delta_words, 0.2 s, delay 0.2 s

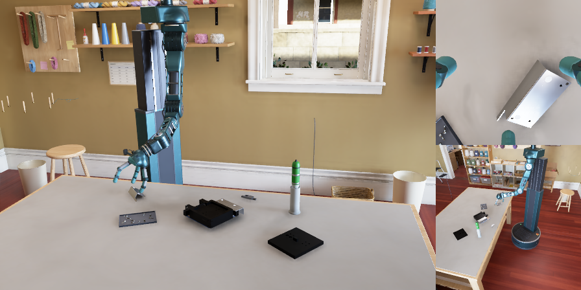R -420 729 1730, -39 90 -20, 79 44 42, 124, tips 0 -71 153, 61 35 153, -61 35 153. Base. Camera 1548, -1 30 95, 100 3 0

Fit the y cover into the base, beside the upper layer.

R right 1 near 2 tipaway 0 open 1t500500500i500500500m500500500 B500500500
